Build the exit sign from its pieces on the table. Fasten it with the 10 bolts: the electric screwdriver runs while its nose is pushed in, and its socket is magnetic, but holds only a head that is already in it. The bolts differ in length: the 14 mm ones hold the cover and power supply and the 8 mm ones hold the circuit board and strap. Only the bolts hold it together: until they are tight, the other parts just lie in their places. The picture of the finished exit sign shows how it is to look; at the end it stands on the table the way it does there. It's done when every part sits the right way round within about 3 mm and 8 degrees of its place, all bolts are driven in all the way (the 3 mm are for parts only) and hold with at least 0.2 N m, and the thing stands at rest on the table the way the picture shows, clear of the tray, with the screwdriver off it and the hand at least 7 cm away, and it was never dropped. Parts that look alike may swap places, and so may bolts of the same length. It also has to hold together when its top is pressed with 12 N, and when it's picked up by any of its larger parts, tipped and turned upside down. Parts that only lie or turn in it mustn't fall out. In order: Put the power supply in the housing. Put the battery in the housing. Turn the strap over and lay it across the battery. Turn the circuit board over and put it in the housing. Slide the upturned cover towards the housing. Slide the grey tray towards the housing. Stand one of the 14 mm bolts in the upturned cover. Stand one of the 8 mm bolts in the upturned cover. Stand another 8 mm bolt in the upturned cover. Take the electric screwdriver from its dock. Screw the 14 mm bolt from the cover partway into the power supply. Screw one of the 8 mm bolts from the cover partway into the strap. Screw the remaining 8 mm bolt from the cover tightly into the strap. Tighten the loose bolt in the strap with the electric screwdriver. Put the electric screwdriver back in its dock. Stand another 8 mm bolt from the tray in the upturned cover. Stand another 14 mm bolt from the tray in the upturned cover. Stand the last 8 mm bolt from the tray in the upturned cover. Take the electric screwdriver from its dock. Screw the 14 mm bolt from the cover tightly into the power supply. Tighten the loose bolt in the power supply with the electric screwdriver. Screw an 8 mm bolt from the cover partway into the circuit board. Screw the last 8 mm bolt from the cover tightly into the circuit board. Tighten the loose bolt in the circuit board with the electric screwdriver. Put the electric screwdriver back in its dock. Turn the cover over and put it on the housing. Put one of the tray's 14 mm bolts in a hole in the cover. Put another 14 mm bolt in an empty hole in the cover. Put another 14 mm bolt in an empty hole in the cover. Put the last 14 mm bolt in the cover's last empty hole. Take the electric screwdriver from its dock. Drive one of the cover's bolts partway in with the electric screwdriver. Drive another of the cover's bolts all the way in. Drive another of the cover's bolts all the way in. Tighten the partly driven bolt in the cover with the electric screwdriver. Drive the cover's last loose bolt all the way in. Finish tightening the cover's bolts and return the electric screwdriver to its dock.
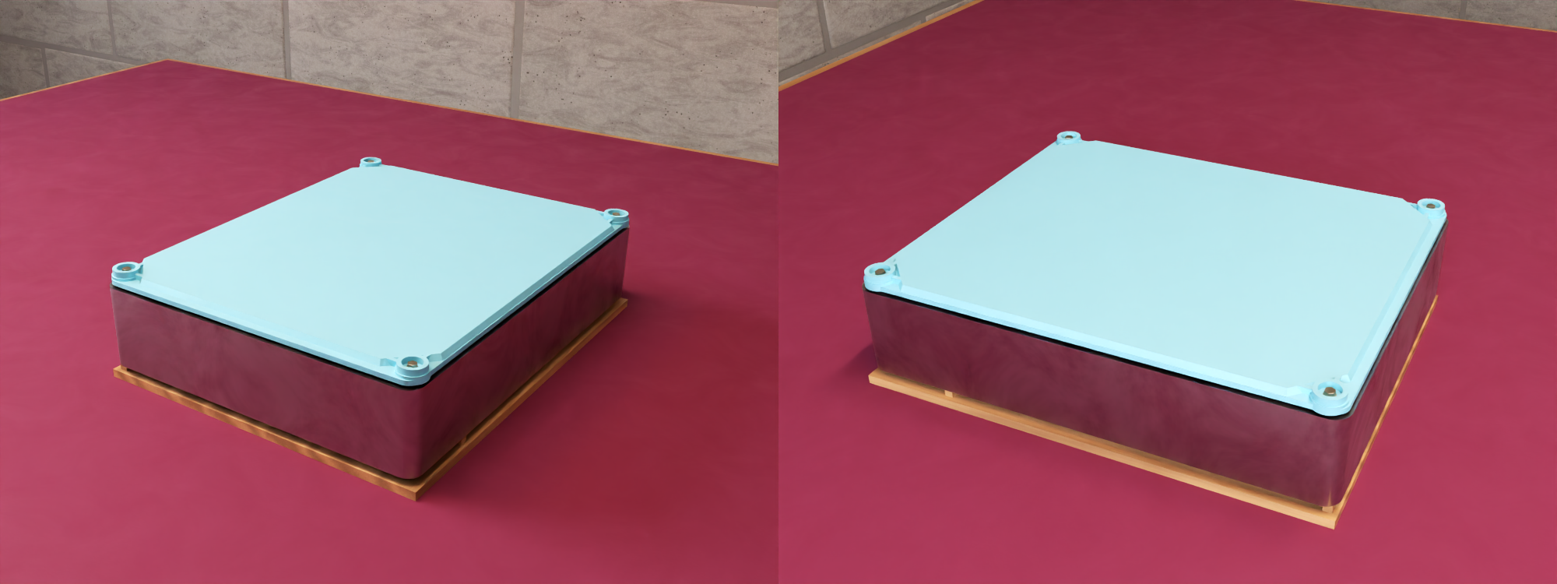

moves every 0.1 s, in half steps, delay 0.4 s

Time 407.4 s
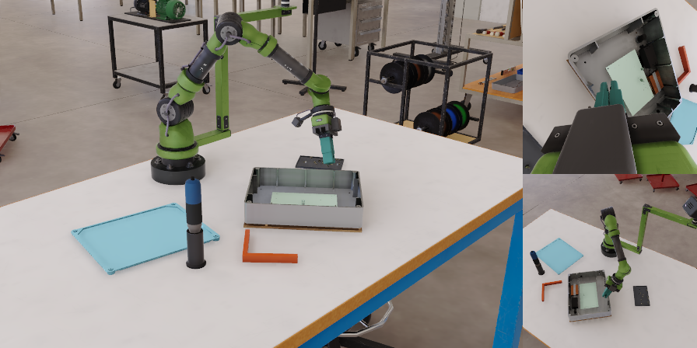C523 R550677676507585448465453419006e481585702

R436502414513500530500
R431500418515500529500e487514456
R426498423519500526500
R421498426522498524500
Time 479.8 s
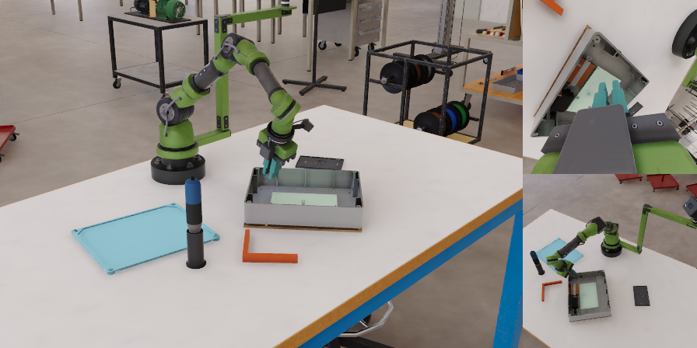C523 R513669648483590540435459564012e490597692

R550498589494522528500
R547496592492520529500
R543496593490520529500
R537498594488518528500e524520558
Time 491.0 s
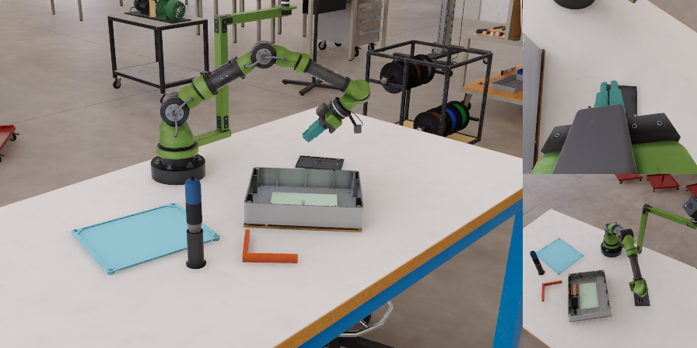C523 R539677731435574518493470595006e504606721

R493500419534450469500
R489500420532448470500
R485500421527444469500
R481498420524442470500
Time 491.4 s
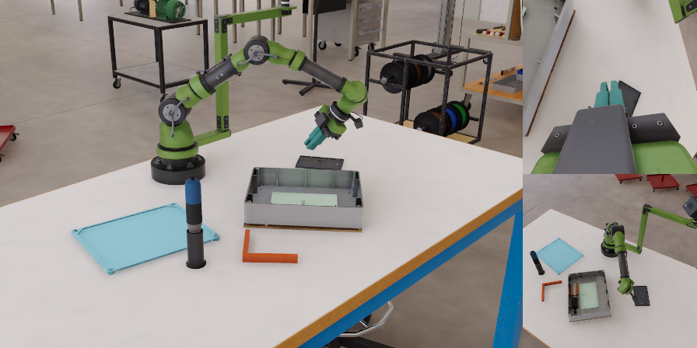C523 R540678714446582521453451573006e499600710

R477498421522442472500
R475500422521440475500
R473500422519438477500
R469500423515436478500
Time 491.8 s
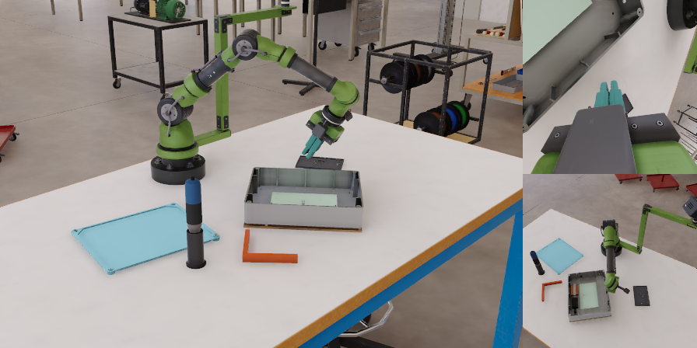C523 R537677696458589519419454535006e492594701

R465502424513436478500
R464502426512434481500
R461504425508434484500
R456502428507432486500
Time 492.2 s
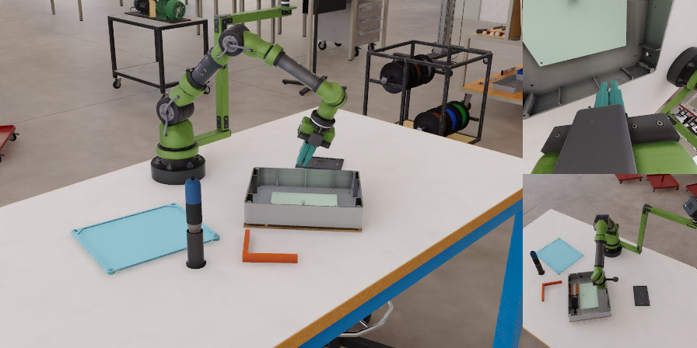C523 R531677679466593514406468488006e484590694

R451500432506432490500
R448500436504432493500
R446500439505434495500
R451500448504444499500
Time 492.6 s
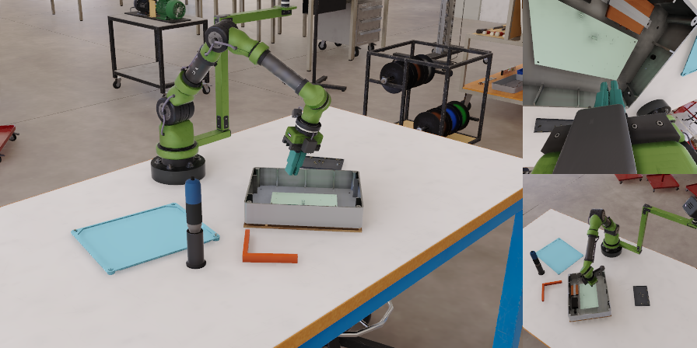C523 R522678663474596506421482442006e475587690

R459498458500454502500
R460498460500452502500
R452500456503444503500
R443502452504436507500
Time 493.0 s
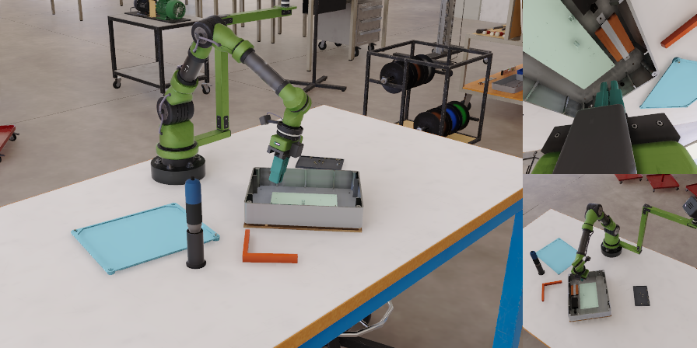C523 R511678650476597498456487411006e467584688

R437500453502434510500
R432500457503434514500
R430502457504432518500
R430502457505432519500
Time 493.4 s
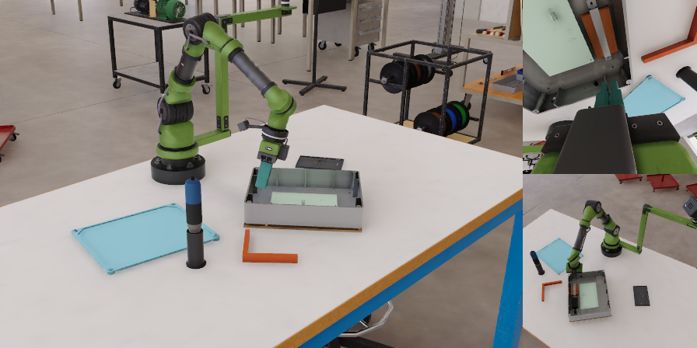C523 R500678641476597490496488401006e462582687

R429504459505436521500
R434522464505442521500e477500489
R441544469504448518500
R462566480503466512500
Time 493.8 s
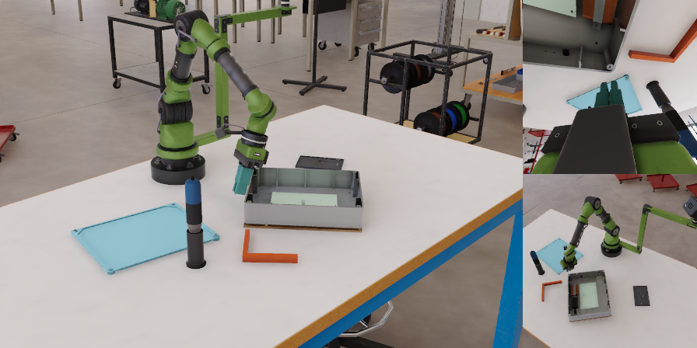C523 R485678631473594480545494411006e456580688

R484578492
R496568499
R498546499
R500522500
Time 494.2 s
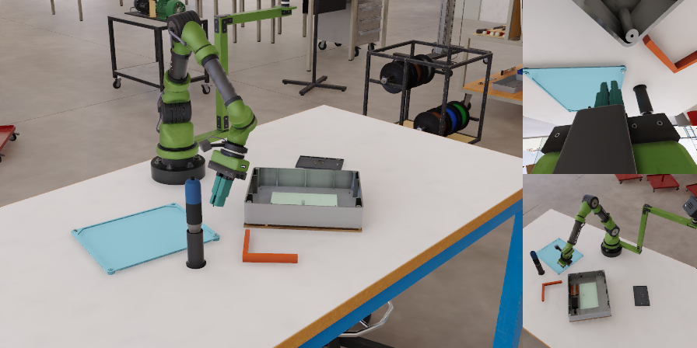C523 R473687625470591472575504433006e453581683

hold
R500500500
hold
hold
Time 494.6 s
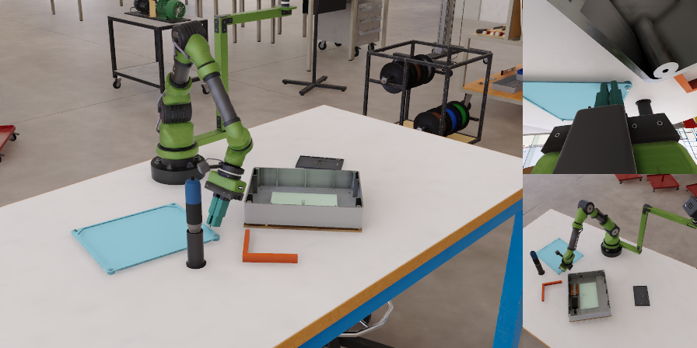C523 R473698624469591472575505434006e456586677

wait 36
R500502500
R500504500
R498506500
R499506502
R500504502
R500504500
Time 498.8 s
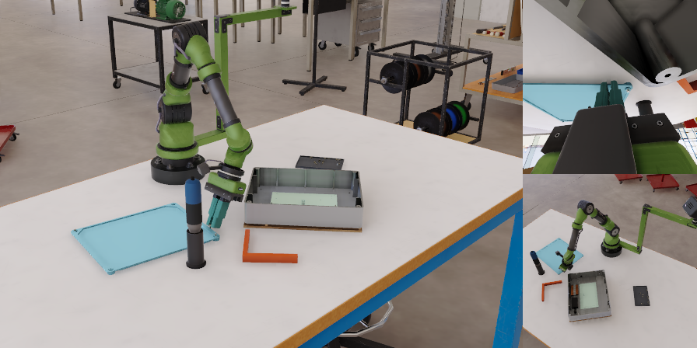C523 R473698624469591472575505434006e457586677

R500504498
R500504500
R500504500
R500506502
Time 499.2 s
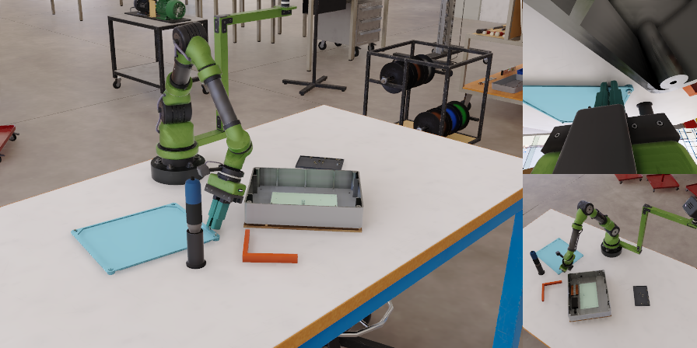C523 R472699625469591472575505434006e457586677

R500500500
R500500502
hold
hold
hold
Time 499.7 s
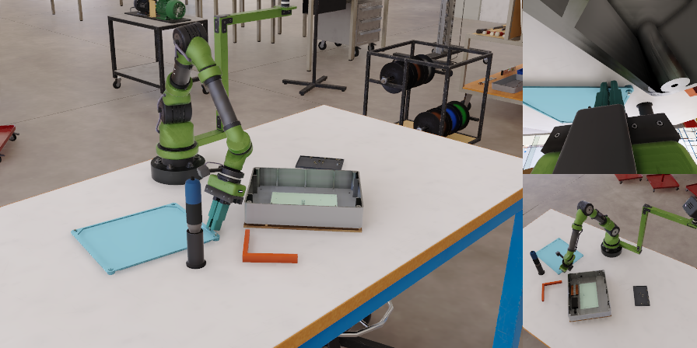C523 R472700624469591471575504434006e457587677

hold
hold
R498500500500500500508
hold
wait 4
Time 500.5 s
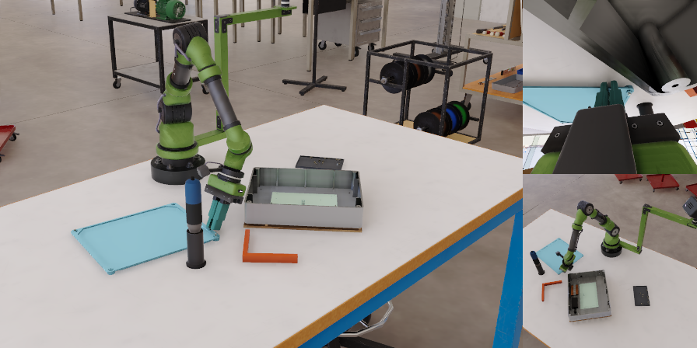C523 R472700625469591472575505434006e457587677

hold
hold
hold
hold
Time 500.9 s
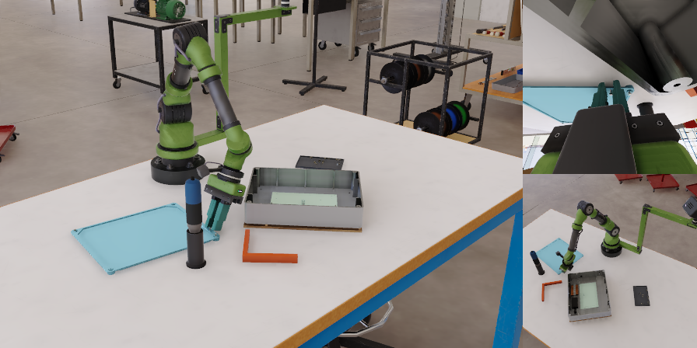C523 R472700625469591472575505434014e457587677

hold
R500500500503498495500
R500498500510498489500
R500496500518500481500
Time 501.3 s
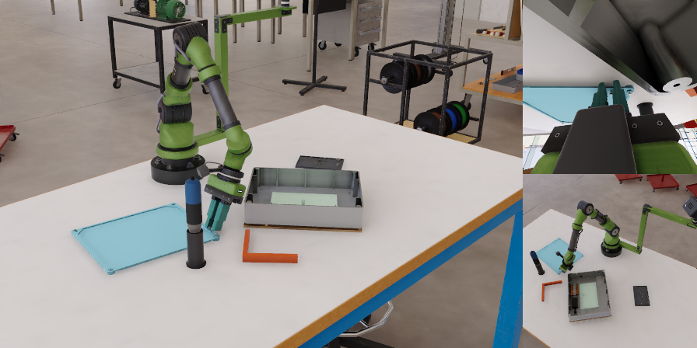C523 R472700625469591472575505434014e457587677

R500494500523500476500
R502494500525500474500
R502496500525500474500
R501496498521500476500
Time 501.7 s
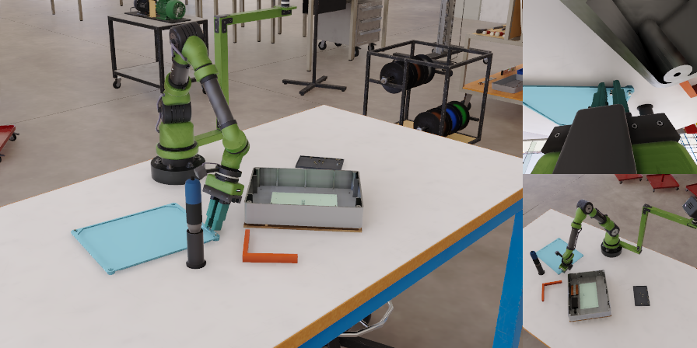C523 R472699625477595478576504435014e452586676

R501496498516498482500
R500498498510498489500
hold
hold
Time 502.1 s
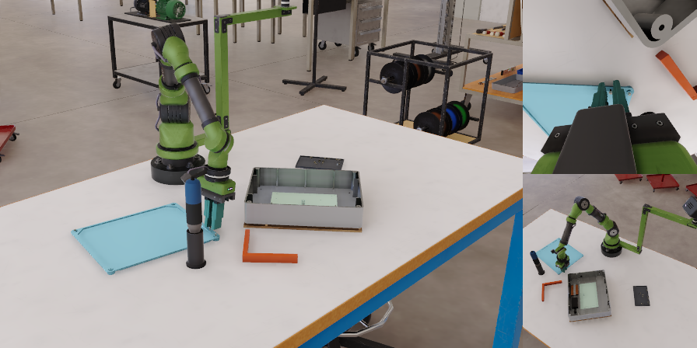C523 R473698625495600495576501435014e441587672

hold
hold
hold
hold
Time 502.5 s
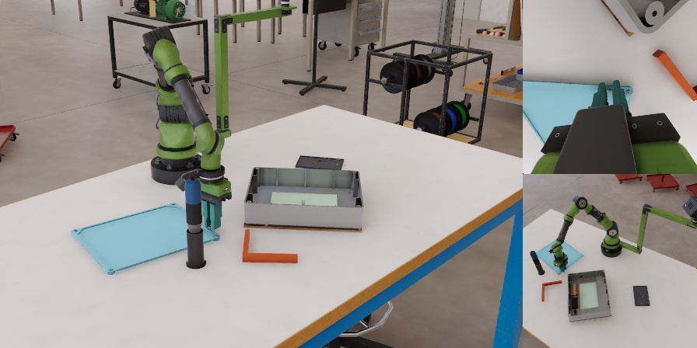C523 R472698624500600499576500436014e438588671

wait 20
R500500502
hold
hold
hold
hold
hold
hold
R498502500
R496502501
hold
hold
hold
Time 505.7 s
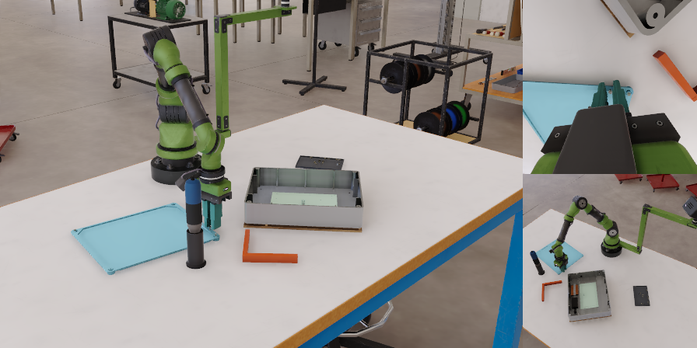C523 R472698625500600499577500436014e438588671

hold
hold
R500500500500500500497
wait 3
R500500500500500500497
hold
R500500500500500500497
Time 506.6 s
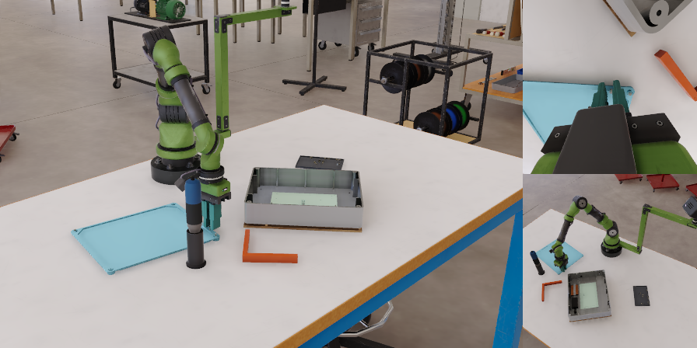C523 R472698625500600499576500436011e438588671

hold
hold
hold
hold
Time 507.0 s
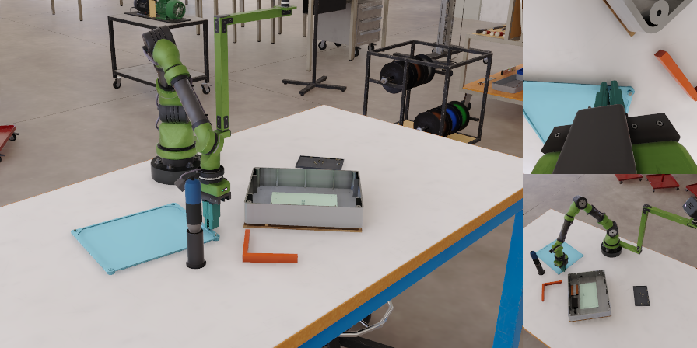C523 R472698625500600499576500436006e438588671

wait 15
R500498500
R500486502
R500470502
R499446502
R498424500
R499408496502502500500e503468549
R497400488502502500500
